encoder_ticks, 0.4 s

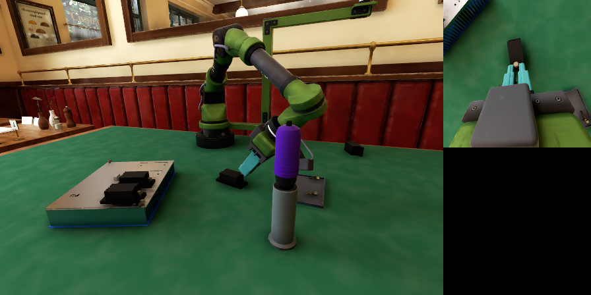R joints -35 55 19 71 -68 115 126, 340 256 57, -16 -60 -78, -97 26 -1, 11. Camera 831 410 283, -86 -40 -31, -40 91 -4
1648,2671,2261,2854,1276,3357,3484,11

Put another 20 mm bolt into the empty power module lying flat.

1647,2700,2263,2854,1287,3319,3516,0
